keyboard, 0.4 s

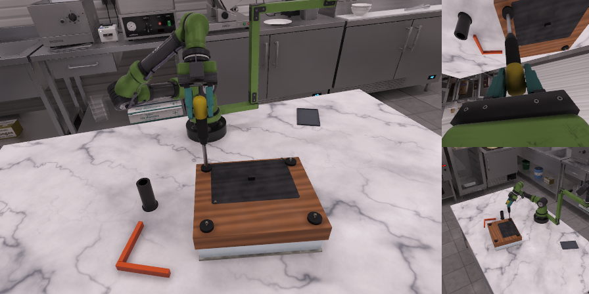R -67 306 576, 3 81 -58, 100 1 6, 39. Camera 592, -3 58 81, 100 5 0

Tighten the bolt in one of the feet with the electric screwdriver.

> d1 x10
